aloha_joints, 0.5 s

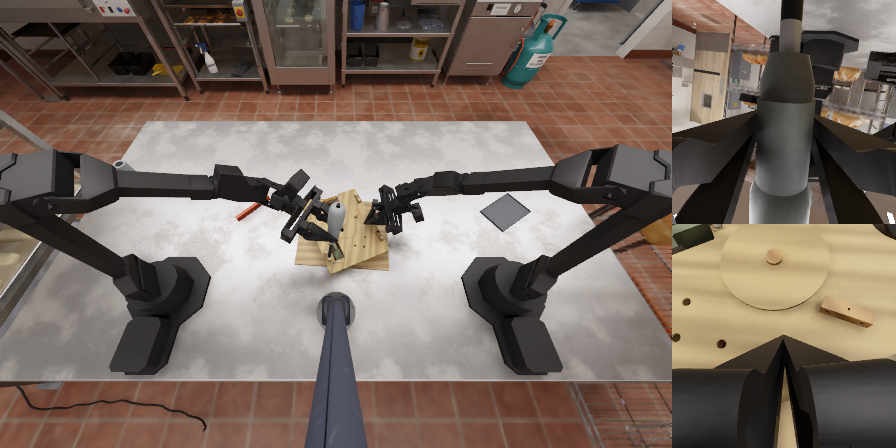R joints 51 9 123 50 30 -82, 260 -99 809, -3 58 -82, 100 5 0, 0. L joints 59 7 118 98 55 62, 148 -1 954, -43 -87 -24, 90 -41 -11, 29. Head 0 60. Camera -93 0 1412, 50 0 -87, 0 -100 0
[1.033, 0.130, 2.062, 1.709, 0.962, 1.087, 0.45, 0.889, 0.149, 2.153, 0.873, 0.525, -1.430, 0.00, 0.001, 1.046]

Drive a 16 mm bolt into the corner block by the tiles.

[1.035, 0.134, 2.069, 1.720, 0.962, 1.069, 0.29, 0.889, 0.149, 2.153, 0.873, 0.525, -1.430, 0.00, 0.001, 1.046]
